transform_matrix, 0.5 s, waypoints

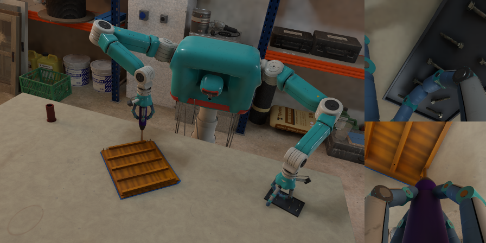R 330 -278 161, 0 1 -100, -94 -34 0, 29, tips 0 -21 122, 21 0 122, 0 22 122, -21 0 122. L 465 388 2, -1 -2 -100, 59 81 -2, 0, tips 0 6 110, 89 0 115, 0 -6 110, -88 0 115. Base. Camera 1486 69 915, -84 -12 -53, -21 97 12
right matrix: 0.343 -0.939 0.000 0.330 -0.939 -0.343 0.006 -0.278 -0.005 -0.002 -1.000 0.161; gripper: 0.029; thumb: 0.000 -0.021 0.122; index: 0.021 0.000 0.122; middle: 0.000 0.022 0.122; ring: -0.021 0.000 0.122
left matrix: -0.809 0.588 -0.014 0.465 0.588 0.809 -0.017 0.388 0.001 -0.022 -1.000 0.002; gripper: 0.000; thumb: 0.000 0.006 0.110; index: 0.089 0.000 0.115; middle: 0.000 -0.006 0.110; ring: -0.088 0.000 0.115
base: 0.000 0.000 0.000

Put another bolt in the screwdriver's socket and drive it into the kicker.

right matrix: 0.342 -0.940 -0.004 0.330 -0.940 -0.342 0.006 -0.279 -0.007 0.002 -1.000 0.157; gripper: 0.014; thumb: 0.001 0.003 0.108; index: -0.012 -0.007 0.100; middle: 0.003 -0.006 0.104; ring: 0.010 -0.007 0.102
left matrix: -0.809 0.588 -0.017 0.465 0.588 0.809 -0.017 0.388 0.004 -0.023 -1.000 -0.001; thumb: 0.000 0.003 0.109; index: 0.089 0.000 0.114; middle: 0.000 -0.001 0.107; ring: -0.084 0.000 0.117
